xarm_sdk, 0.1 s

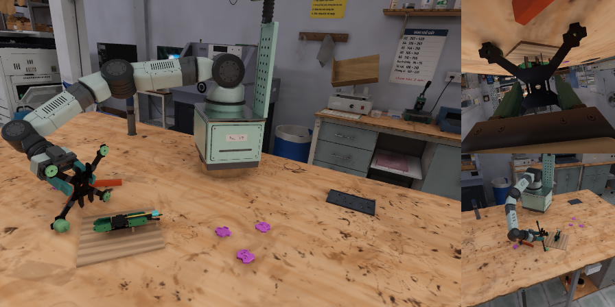R 464 237 855, -70 58 -42, -65 -76 1, 61. Camera 286 953 1220, -29 -88 -37, -96 29 7
arm.set_servo_cartesian([463.9, 236.6, 854.8, 179.3, 65.3, -40.9])
arm.set_gripper_position(549)

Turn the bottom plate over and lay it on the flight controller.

arm.set_servo_cartesian([462.2, 239.8, 853.8, 179.3, 65.3, -40.8])
arm.set_gripper_position(548)
